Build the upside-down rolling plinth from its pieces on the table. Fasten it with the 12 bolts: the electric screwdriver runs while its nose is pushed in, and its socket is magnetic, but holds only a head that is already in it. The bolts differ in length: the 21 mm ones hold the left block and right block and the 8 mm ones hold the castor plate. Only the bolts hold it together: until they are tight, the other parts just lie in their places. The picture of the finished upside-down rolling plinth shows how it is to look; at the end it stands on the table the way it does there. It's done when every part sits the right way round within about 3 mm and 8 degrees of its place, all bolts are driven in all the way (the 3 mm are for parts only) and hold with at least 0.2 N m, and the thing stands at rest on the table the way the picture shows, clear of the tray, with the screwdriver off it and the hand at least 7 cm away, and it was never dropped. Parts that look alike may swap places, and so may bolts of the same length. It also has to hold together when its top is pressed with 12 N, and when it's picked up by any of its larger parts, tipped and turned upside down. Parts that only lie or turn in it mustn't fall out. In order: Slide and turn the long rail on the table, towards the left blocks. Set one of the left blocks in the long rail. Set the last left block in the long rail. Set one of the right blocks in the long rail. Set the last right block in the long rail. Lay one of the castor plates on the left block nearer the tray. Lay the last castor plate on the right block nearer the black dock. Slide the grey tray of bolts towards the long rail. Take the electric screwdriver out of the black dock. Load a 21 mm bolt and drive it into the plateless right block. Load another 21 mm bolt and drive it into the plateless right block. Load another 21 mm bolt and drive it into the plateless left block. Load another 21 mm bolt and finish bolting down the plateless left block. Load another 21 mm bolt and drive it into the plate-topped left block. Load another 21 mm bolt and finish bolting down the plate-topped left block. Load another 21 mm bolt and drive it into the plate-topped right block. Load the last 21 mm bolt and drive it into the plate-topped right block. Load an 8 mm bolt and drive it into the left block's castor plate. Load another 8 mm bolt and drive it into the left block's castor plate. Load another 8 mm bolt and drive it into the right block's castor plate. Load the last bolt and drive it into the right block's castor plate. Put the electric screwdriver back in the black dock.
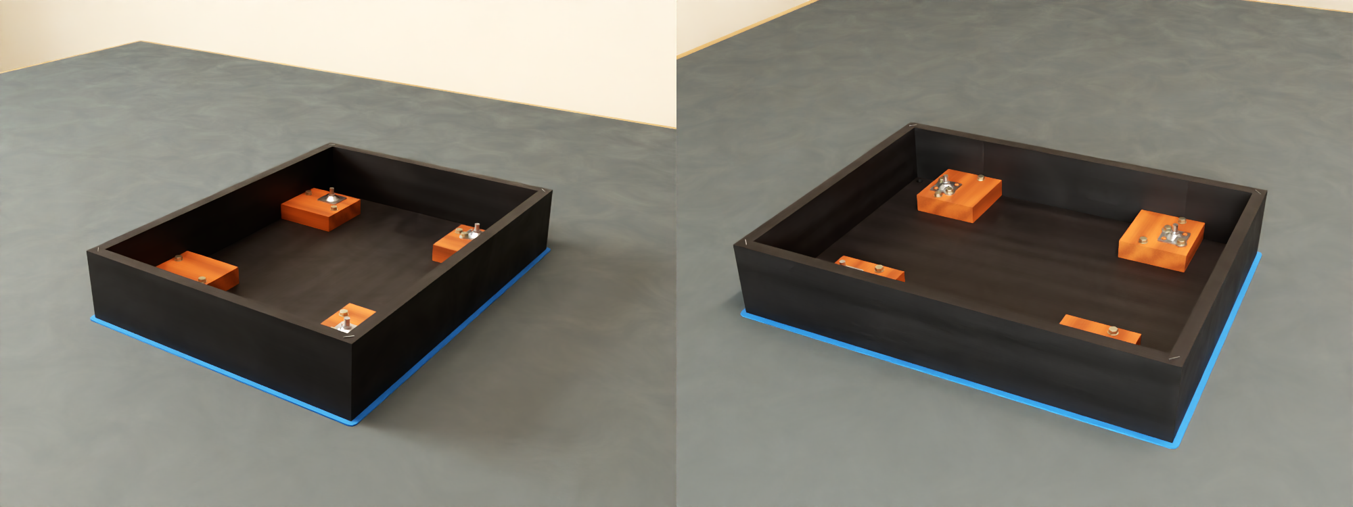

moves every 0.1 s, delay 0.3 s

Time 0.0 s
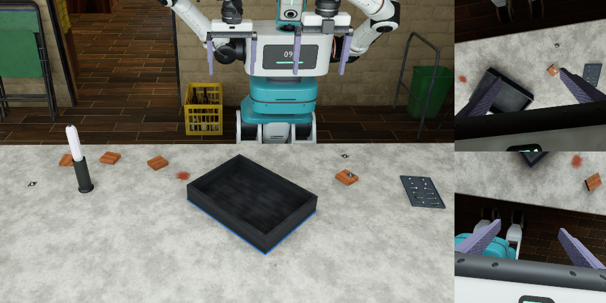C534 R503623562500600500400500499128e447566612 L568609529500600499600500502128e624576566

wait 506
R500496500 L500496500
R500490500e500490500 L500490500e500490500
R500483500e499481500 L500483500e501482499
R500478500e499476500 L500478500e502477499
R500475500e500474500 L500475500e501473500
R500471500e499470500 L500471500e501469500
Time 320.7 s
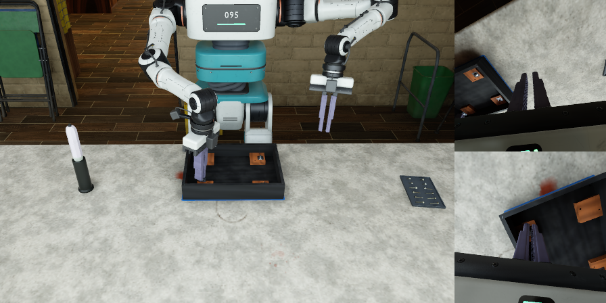C534 R477679490493600504549500587005e441610549 L578656524493596473597500476011e633575594

hold
hold
hold
hold
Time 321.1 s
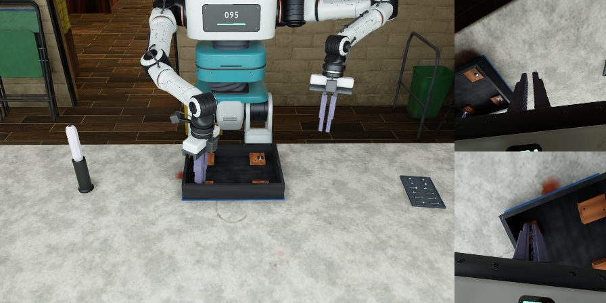C534 R477681489493600504549500587005e442610549 L578656524493596473597500476011e633575594

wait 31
R499502499500499501500
R499503499
R500503500500499501500
R501504501
R500504500
R500503500
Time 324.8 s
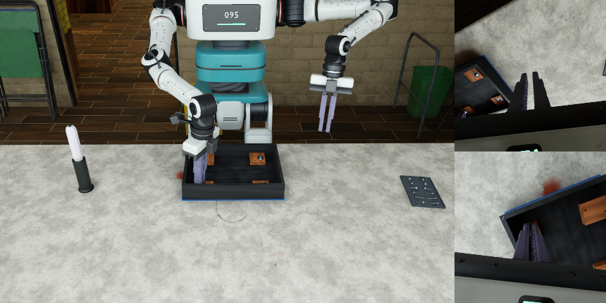C534 R477682489492600504548500588005e443610549 L578656524493596473597500476011e633575594

hold
hold
hold
hold
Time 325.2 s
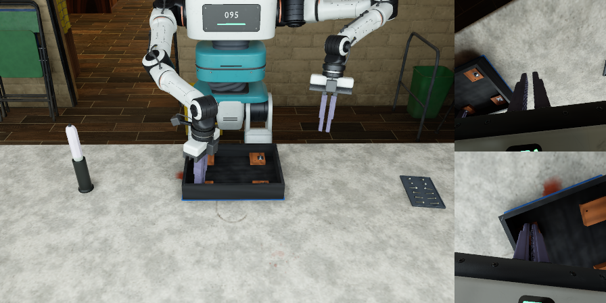C534 R477683489491600504548501588005e444611549 L578656524493596473597500476011e633575594

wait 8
R500501500500500500490
R500500500
R500500500501500500515
R500500500501500500507
hold
hold
hold
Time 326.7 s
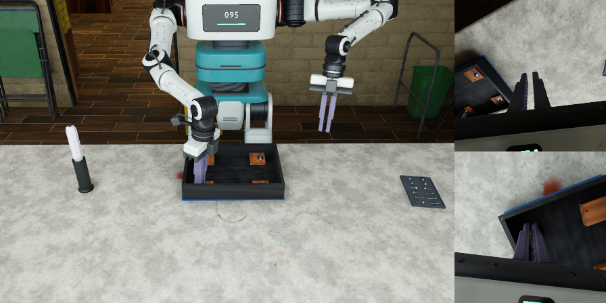C534 R477683489491599505548500588005e444611549 L578656524493596473597500476011e633575594

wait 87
R500499500 L500500500500500500540
R500494500 L505501497500499500540
R500487502 L512503493499499500540
R499476504 L522506489499499500540
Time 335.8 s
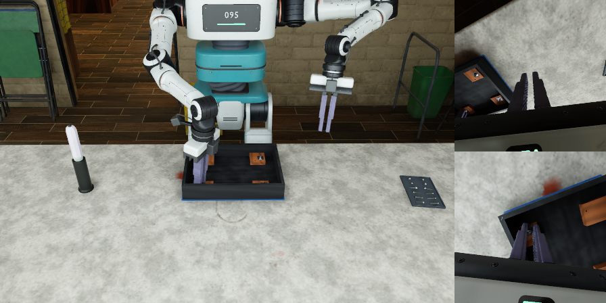C534 R477683489491599505548500588012e444610549 L578656524493596473597500476011e633575594

R498467506499500500500 L531509486498499500540e506513510
R491463509497500499500 L536511482497498501540
R482463513494500499500e457500505 L540512480497497501540
R473468516492500498500 L542512479497497500500
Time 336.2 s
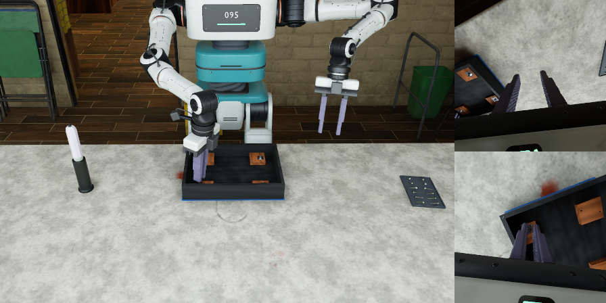C534 R477677490491599505548500588012e441609548 L584657521493596472597500477052e634577596

R468475519491499498500e443498515 L543512478497498499500
R465484522491499498500 L543511478497498500500
R462493523491499498500 L543511478497497500500e498502494
R461499524491499498500 L543511478497497500500
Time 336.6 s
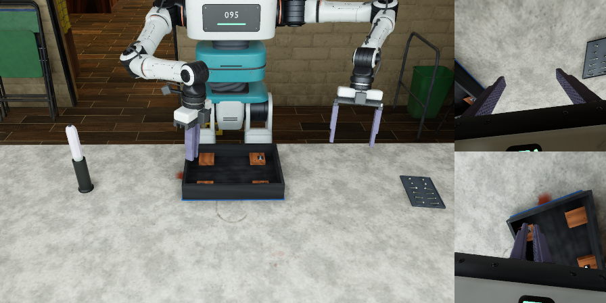C534 R467660496493600493547510587012e416607552 L603664511493594468598500481112e636582599

R460501524491499498500 L542511478497498500500
R460501524491500498500 L543512478497497500500
R461500524490500498500 L542511478497497500500
R465500522491499498500 L542511478497498500500
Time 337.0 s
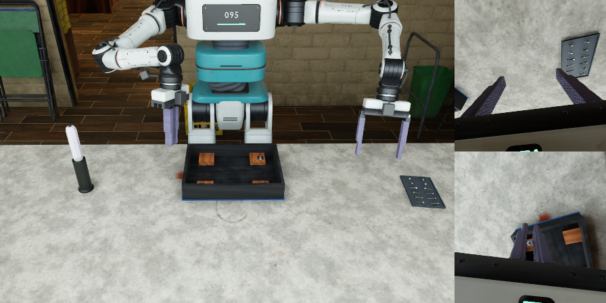C534 R453657505496598479546521586012e398608563 L620668503494593464599501484112e635583597

R470499519493499499500 L542511479496498499500
R477499514495499499500 L536514482497497499500
R484500510497500499500 L527517485498498500500
R491500505498500500500 L516518490
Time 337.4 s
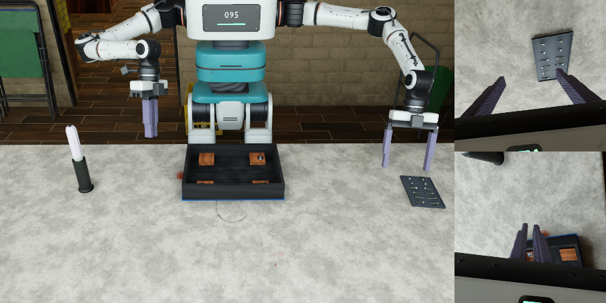C534 R436656515499593463546533582012e378606584 L639673493494592460599501487112e631588589

R497500501 L506517496499499499500
L500511499
hold
L500501500
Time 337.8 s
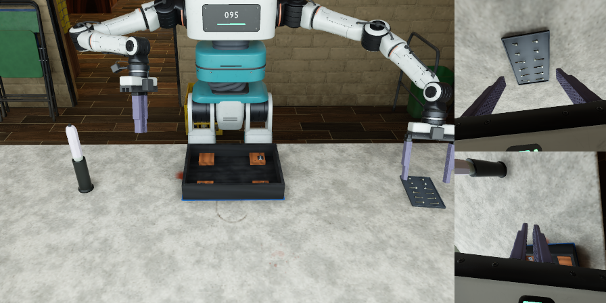C534 R428656520501590457546538580012e371602596 L652681487495590457599501490112e624598578

hold
hold
hold
hold
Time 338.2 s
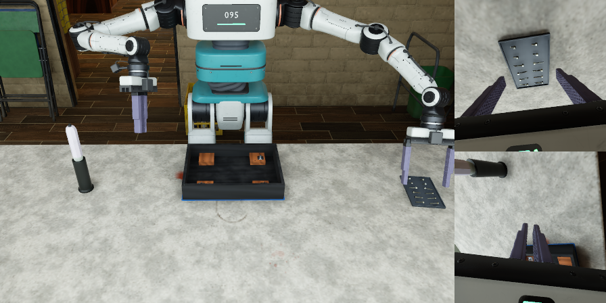C534 R428656520500590457546538580012e371602596 L652683487496590457600500490112e624598579

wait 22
L500503500
L500509500
L500512500
L500511500
L500508500
L500506501
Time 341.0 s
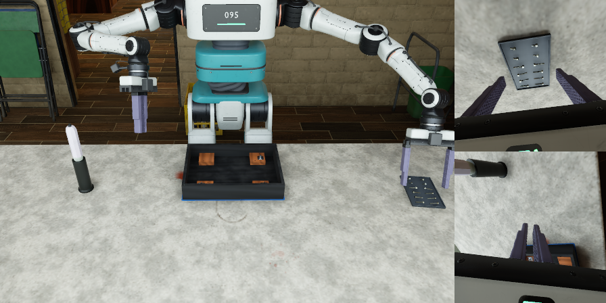C534 R428656520500591457546538580012e371602596 L652685487496590457600500490112e623599578

L500503500
hold
hold
L500500500500500500460
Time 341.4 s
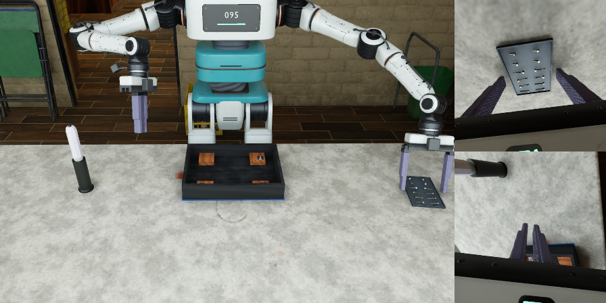C534 R428656520500591457546538580012e371602596 L652689487496590457600500490112e622602577

L500500500500500500460
L500500500500500500460
hold
L500500500500500500460
L500500500500500500490
L500500500500500500490
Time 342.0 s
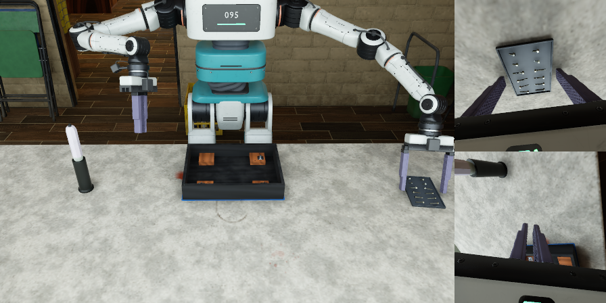C534 R428656520500591457546538580012e371602596 L652689487496590457600500490110e622602577

L500500500500500500490
hold
hold
hold
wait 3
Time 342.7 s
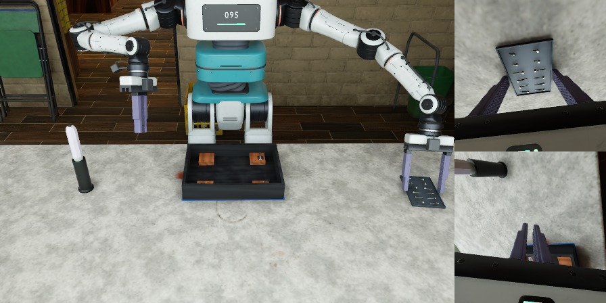C534 R428656520500591457546538580012e371602596 L652689487496590457600500490096e622602577

hold
hold
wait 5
L500499500
L500498500
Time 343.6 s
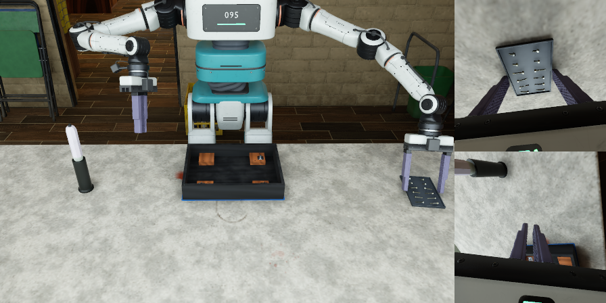C534 R428656520500591457546538580012e371602596 L652689487496590457600500490096e622602577

L499496500e501494499
L499494501
L497493501
L496493501
L495494502
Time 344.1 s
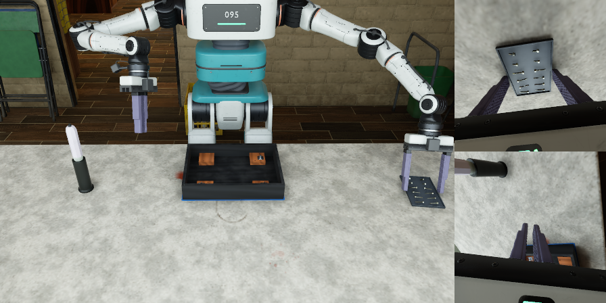C534 R428656520500591458546538580012e371602596 L652689487496590457600500490096e622601577

L494493504
L492493505
L490495505
L488496506
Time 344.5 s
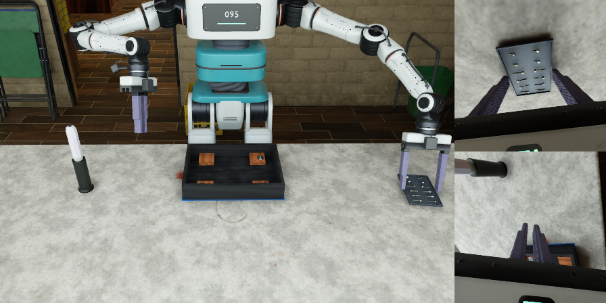C534 R428656520500591458546538580012e371602596 L650688488496590457600500490096e624599579

L487496507
L487496508500501501500
L485497508
L484497507
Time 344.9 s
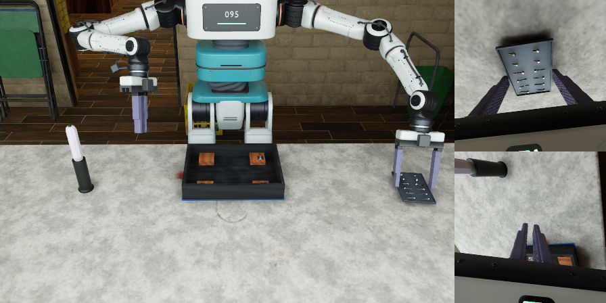C534 R428656520500591458546538580012e371602596 L645687491496590457600500491096e628595584

L483496508
L482496509e505490508
Re500503500 L481496510
L481496510e505493508
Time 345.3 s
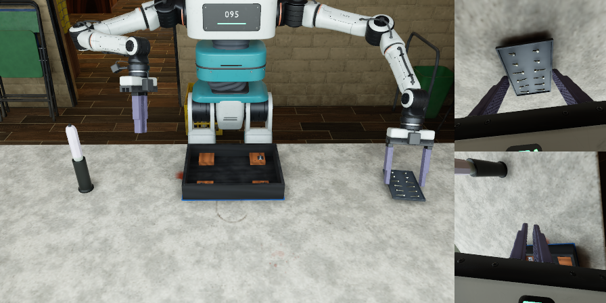C534 R428656520500591458546538580012e371602596 L638687494495590457599500490096e631592588

Re500502500 L481497511
L480496509
L480498512
L480496510
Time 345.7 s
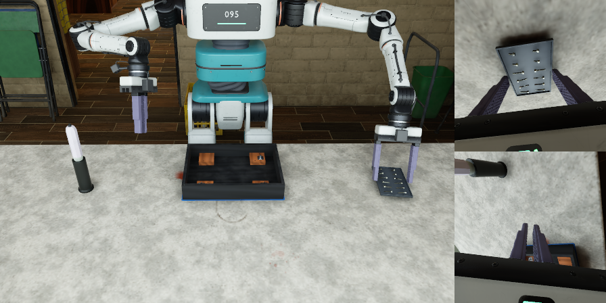C534 R428656520500591458546538580012e371602596 L630687498495590457599500490096e632590591

L479497510
L478498511
L479497511
L480496511
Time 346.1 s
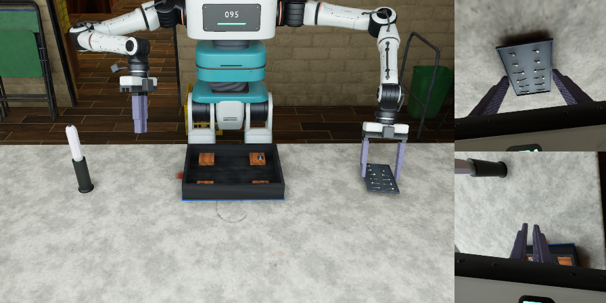C534 R428656520500591458546538580012e371602596 L622687502495590457599500490096e634588594

L480496510e503505507
Re500500500 L480497510
L481497510e501503504
L481497510
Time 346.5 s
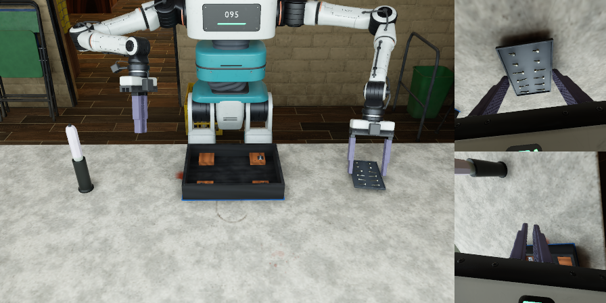C534 R428656520500591458546538580012e371602596 L612687507495590457599500490096e635588596

L483499511
L483496507
L484498508
L485498507
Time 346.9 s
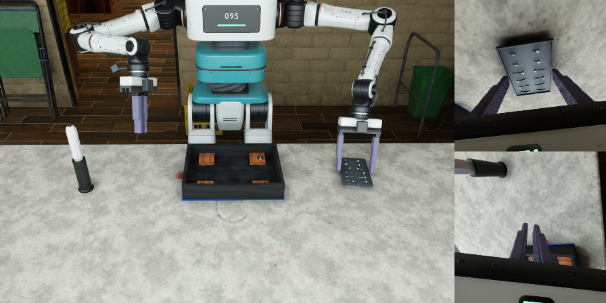C534 R428656520500591458546538580012e371603595 L604687511495590458599500490096e635590598

L487497507
L488496506
L489497506
L491498505
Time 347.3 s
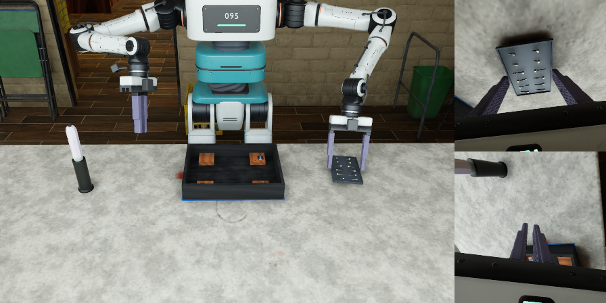C534 R428656520500591458546538580012e371603595 L597687514495590458599501490096e635590598

L492498505
L493497503
L494498503
L496499502
